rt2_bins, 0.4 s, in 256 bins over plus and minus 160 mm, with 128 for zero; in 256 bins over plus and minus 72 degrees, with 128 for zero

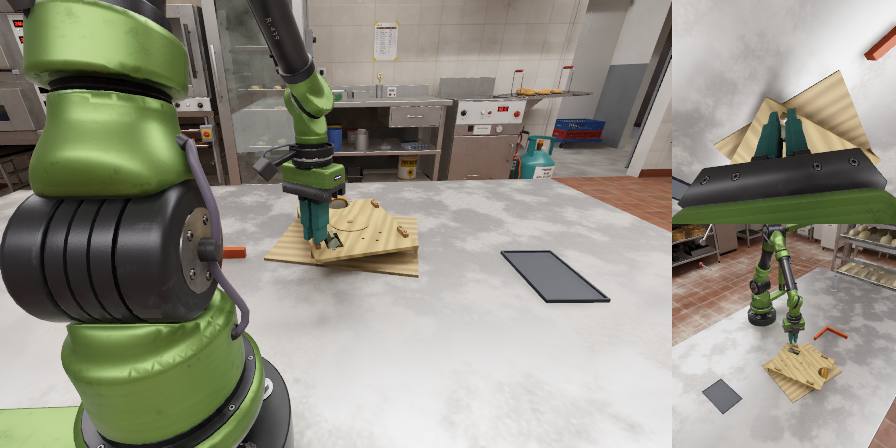R 313 -99 68, 0 0 -100, 60 80 0, 11. Camera -174 -122 314, 90 -2 -43, -3 -100 -1

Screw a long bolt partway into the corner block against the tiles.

0 127 125 129 128 128 186 225
